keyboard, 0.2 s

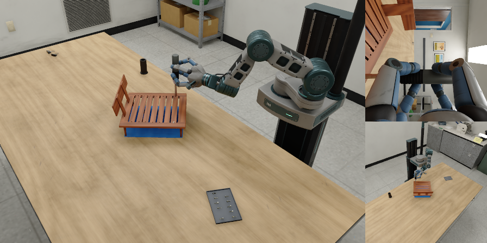R -29 754 1395, -81 0 58, 41 -71 57, 41, tips 0 -31 156, 30 0 157, 0 30 157, -30 0 156. Base. Camera 1746, 0 61 79, 100 0 0

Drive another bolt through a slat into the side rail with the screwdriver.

> a3 f1 w1 x15 index 0 0 -1
